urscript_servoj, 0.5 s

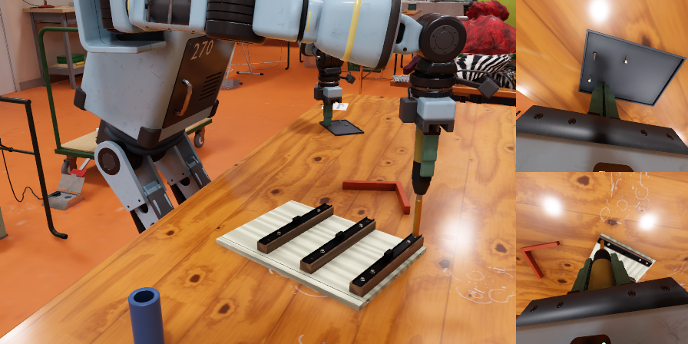R joints 115 26 -103 50 -81 81 1, 660 -280 167, 1 0 -100, 37 -93 0, 32. L joints 38 89 -54 126 -116 60 82, 286 423 15, 0 -1 -100, 62 -79 1, 2. Torso joints 438. Base. Camera 731 -1110 471, -38 85 -37, 91 41 -2
servoj([2.0004, 0.4541, -1.7980, 0.8666, -1.4096, 1.4118, 0.0225]) # right
rq_move(181) # right
servoj([0.6571, 1.5499, -0.9351, 2.1966, -2.0285, 1.0457, 1.4300]) # left
rq_move(251) # left
set_torso([0.438])
set_base([0.000, 0.000, 0.0000])

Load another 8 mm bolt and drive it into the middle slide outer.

servoj([1.9802, 0.4497, -1.7999, 0.8606, -1.4153, 1.3927, 0.0217]) # right
rq_move(255) # right
servoj([0.6587, 1.5471, -0.9335, 2.1951, -2.0272, 1.0497, 1.4289]) # left
rq_move(254) # left
set_base([0.000, 0.000, 0.0002])
